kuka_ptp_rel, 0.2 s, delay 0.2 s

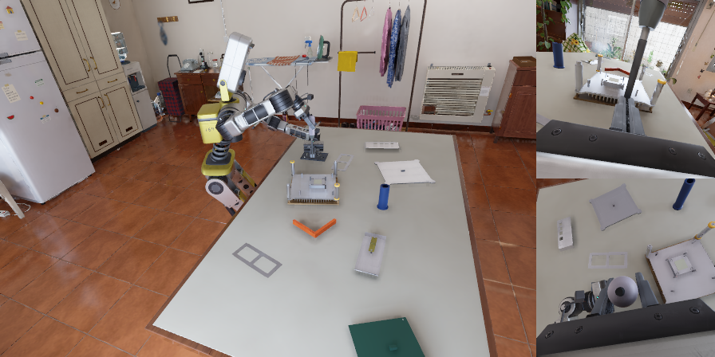R joints 118 20 -103 111 -101 86 -75, 462 -58 261, 55 -15 -82, -26 -97 0, 35. L joints 42 20 -55 65 -46 65 -96, 455 -46 84, -18 -98 -6, -98 18 0, 2. Torso joints 358. Base. Camera 296 -1560 873, -6 85 -52, 100 1 -9

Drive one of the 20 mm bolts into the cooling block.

R: GRIP(14.5)
L: PTP_REL {A1 -0.05, A2 -0.12, A3 0.06, A4 -0.16, A5 0.06, A6 0.08, A7 -0.15}
L: GRIP(3.8)
